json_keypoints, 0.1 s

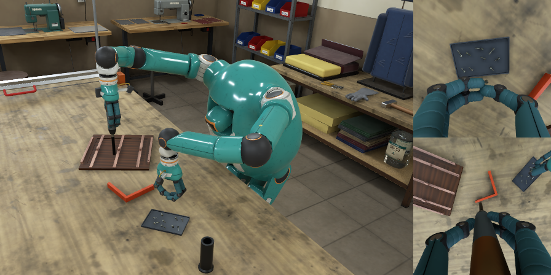R 562 -75 300, 0 0 -100, 9 100 0, 20, tips 0 -19 144, 12 17 145, -12 19 145. L 457 166 85, 0 0 -100, 55 -84 0, 0, tips 0 5 128, 12 -5 130, -12 -5 130. Base. Camera 950 1110 890, -49 -73 -47, -84 54 5
{"right": {"points": [562.1, -75.9, 420.1, 559.9, -95.0, 300.0, 563.6, -55.6, 300.2], "thumb": [0.0, -18.9, 144.0], "index": [11.5, 16.7, 145.0], "middle": [-11.5, 18.6, 145.1]}, "left": {"points": [457.7, 165.9, 205.3, 462.8, 157.2, 85.3, 451.9, 173.9, 85.3], "thumb": [0.0, 5.1, 128.3], "index": [11.5, -4.7, 129.6], "middle": [-11.5, -4.6, 129.6]}, "base": [0.0, 0.0, 0.000]}

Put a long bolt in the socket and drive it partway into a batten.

{"right": {"points": [561.8, -75.9, 421.0, 560.4, -87.6, 301.0, 562.7, -63.0, 301.1], "thumb": [0.0, 8.9, 130.5], "index": [11.5, -3.3, 136.1], "middle": [-11.5, -4.6, 135.0]}, "left": {"points": [458.3, 163.8, 211.3, 464.7, 155.9, 91.3, 451.4, 170.8, 91.3], "thumb": [0.0, 4.1, 127.9], "index": [11.5, -3.7, 128.8], "middle": [-11.5, -3.6, 128.7]}, "base": [-0.1, 0.2, 0.000]}
